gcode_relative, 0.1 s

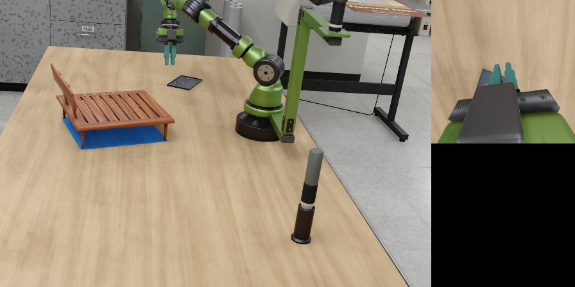R 293 -367 115, -4 33 -94, 99 11 -1, 12. Camera 432 1802 748, -14 -90 -40, -99 11 10

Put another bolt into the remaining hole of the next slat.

G91 G1 X-7.3 Y-19.2 Z-5.5 A1.1 B-0.1 C-2.4 S12.1
